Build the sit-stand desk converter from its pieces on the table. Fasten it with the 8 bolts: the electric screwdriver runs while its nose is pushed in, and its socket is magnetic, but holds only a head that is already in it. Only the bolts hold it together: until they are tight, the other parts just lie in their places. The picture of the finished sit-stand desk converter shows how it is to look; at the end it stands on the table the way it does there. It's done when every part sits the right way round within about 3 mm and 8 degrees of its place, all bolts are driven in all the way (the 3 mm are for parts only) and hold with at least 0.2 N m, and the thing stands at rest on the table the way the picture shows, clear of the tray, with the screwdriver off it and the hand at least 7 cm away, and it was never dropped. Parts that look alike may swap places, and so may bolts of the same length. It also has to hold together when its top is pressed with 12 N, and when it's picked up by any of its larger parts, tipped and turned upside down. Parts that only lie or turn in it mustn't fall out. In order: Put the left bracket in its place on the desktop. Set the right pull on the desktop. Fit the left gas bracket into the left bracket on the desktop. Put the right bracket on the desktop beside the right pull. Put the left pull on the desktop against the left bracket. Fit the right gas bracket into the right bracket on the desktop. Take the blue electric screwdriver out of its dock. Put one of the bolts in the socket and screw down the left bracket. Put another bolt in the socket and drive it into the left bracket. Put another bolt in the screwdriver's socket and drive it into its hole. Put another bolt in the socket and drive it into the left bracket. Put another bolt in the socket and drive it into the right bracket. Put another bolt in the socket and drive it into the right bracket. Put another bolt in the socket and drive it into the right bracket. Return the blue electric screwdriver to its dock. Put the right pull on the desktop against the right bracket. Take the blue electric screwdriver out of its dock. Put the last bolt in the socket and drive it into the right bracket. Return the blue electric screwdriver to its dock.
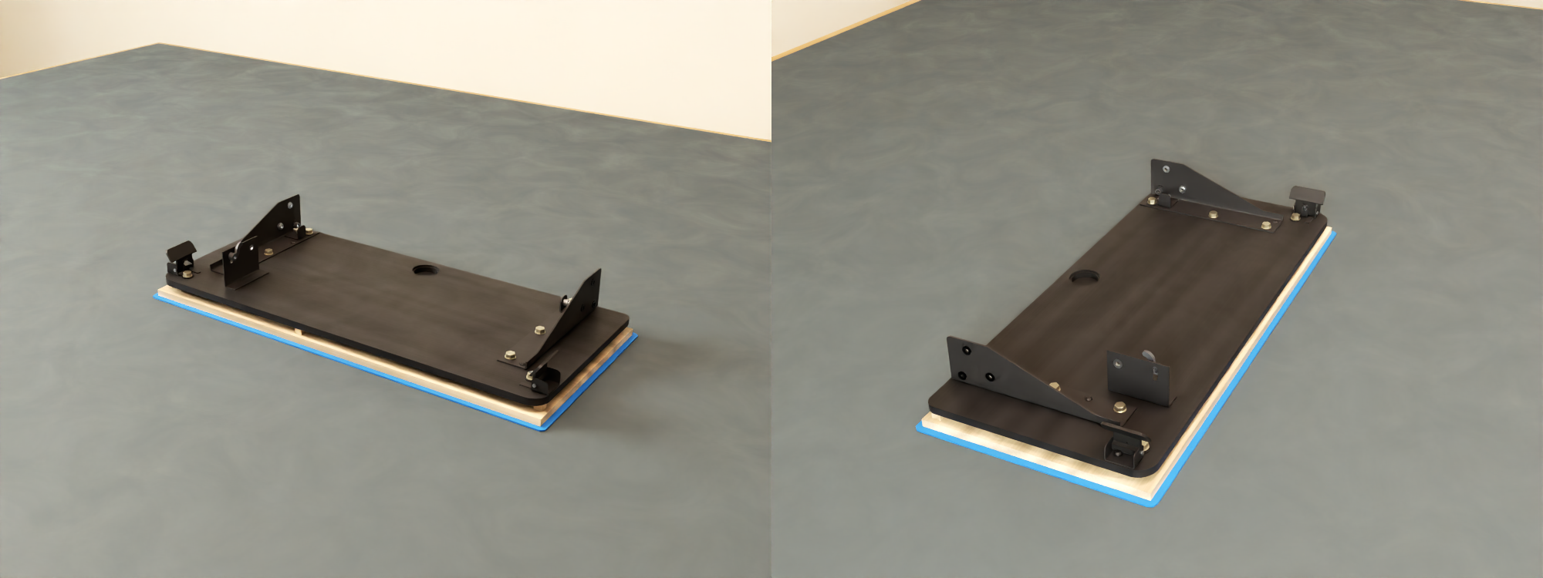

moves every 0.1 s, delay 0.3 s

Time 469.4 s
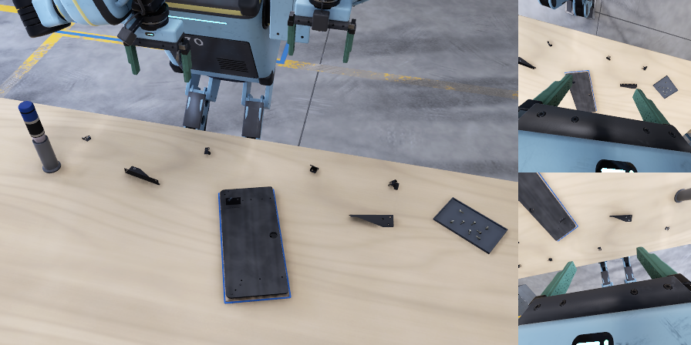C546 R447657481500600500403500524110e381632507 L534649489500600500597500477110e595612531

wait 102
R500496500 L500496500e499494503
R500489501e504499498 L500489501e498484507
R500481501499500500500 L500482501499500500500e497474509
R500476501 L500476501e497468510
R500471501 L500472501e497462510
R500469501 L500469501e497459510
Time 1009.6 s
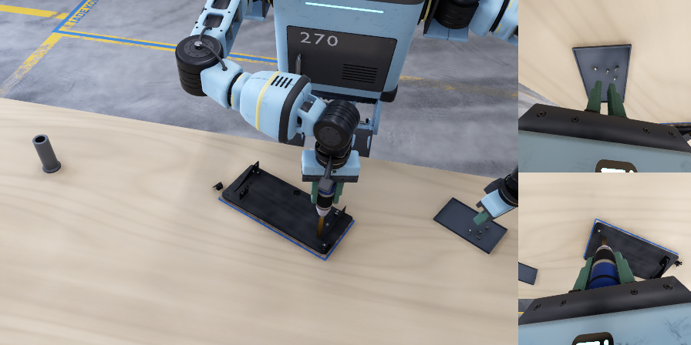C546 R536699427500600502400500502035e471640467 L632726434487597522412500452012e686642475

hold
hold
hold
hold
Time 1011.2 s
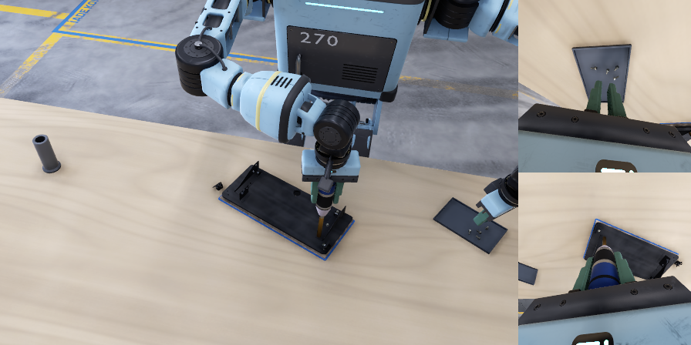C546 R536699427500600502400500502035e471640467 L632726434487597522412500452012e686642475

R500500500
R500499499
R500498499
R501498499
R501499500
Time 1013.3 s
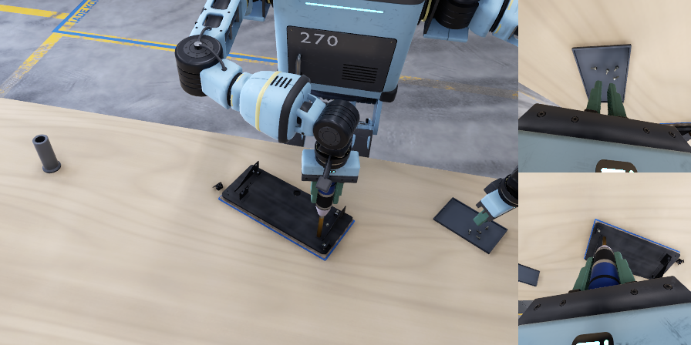C546 R536699427500600502400500508035e471640467 L632726434487597522412500452012e686642475

R501500500499518501500
R500500500499518500500
R500500500499518500500
R500500500500518500500
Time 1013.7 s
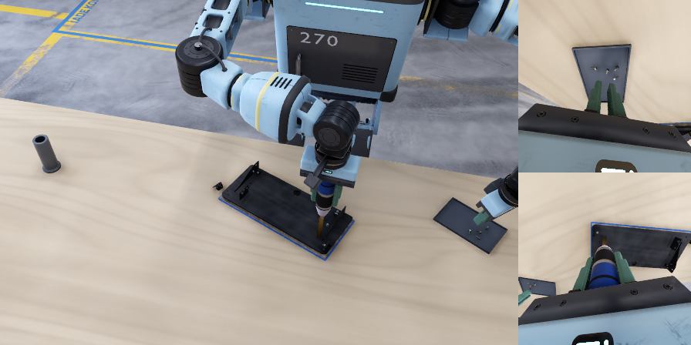C546 R536699427500600502406499534035e471641467 L632726434487597522412500452012e686642475

R500501500500518500500
R500500500500518500500
R500500500499518500500
R500500500500518500500
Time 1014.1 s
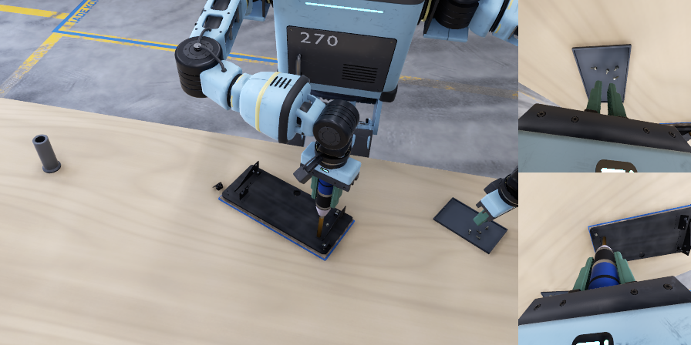C546 R536699427500600502419499559035e471641467 L632726434487597522412500452012e686642475

R500500499500518500500
R500500499500518500500
R500500500499518500500
R500500500499518500500
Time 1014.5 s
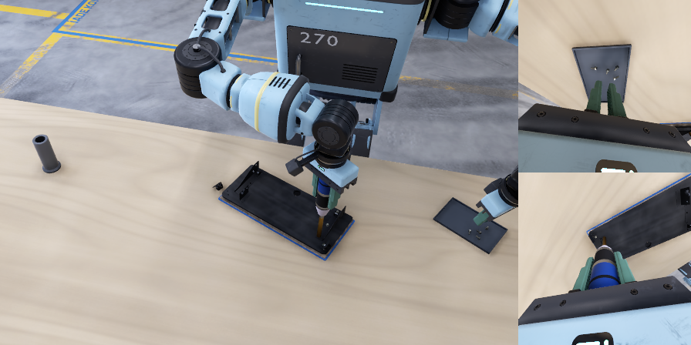C546 R536699427501600502439499579035e470642467 L632726434487597522412500452012e686642475

R500500499500518500500
R500500499500512500500
R500500500499501500500
R500500500499495500500
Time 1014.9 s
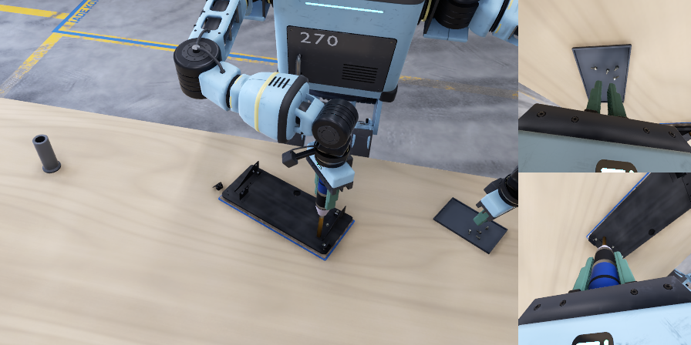C546 R536699427501600501463499593035e470642467 L632726434487597522412500452012e686642475

hold
hold
hold
hold
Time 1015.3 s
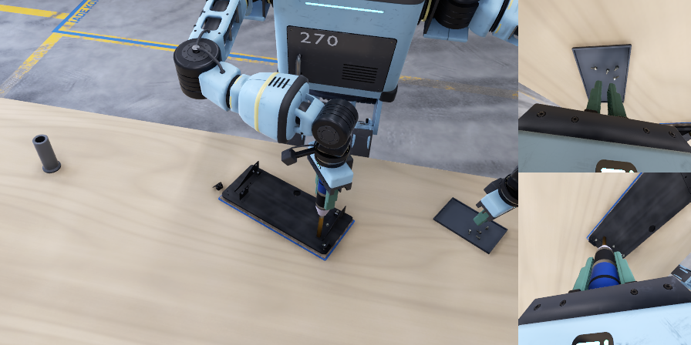C546 R536699427501600501465499594035e470642467 L632726434487597522412500452012e686642475

Re500505501
hold
hold
hold
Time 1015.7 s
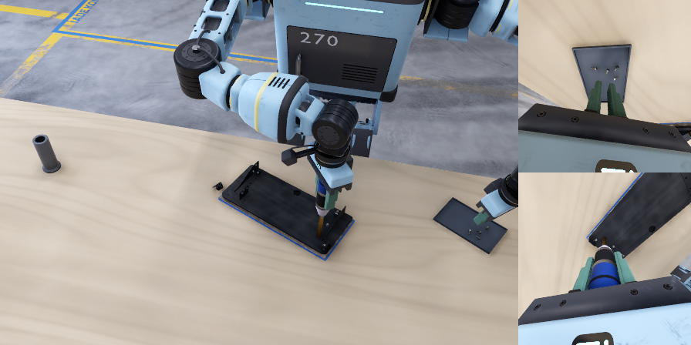C546 R536699427501600501465499594035e470642467 L632726434487597522412500452012e686642475

hold
hold
hold
hold
